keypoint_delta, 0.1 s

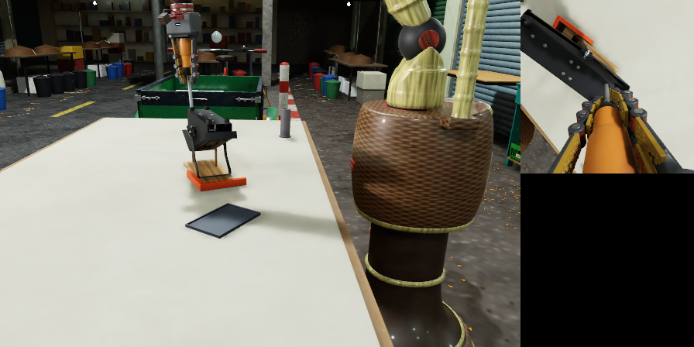R -208 132 1285, 6 100 0, -89 6 45, 25. Base. Camera 400, 0 31 95, 100 -1 0

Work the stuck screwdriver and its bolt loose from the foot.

R499495501487500506520499489 B500500500
